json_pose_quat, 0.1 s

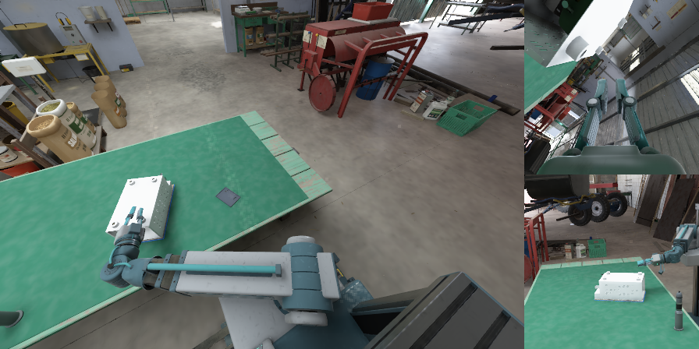R 537 403 204, 98 -15 -17, 22 68 70, 11. Base. Head -28 50. Camera 23 133 806, 57 -31 -76, -47 -88 0
{"arm": {"position": [0.537, 0.403, 0.204], "rotation": [0.613, 0.345, 0.681, 0.204], "gripper": 0.011}, "base": [0.000, 0.000, 0.000], "head": [-0.493, 0.865]}

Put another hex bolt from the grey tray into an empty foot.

{"arm": {"position": [0.540, 0.383, 0.203], "rotation": [0.583, 0.436, 0.651, 0.213]}}
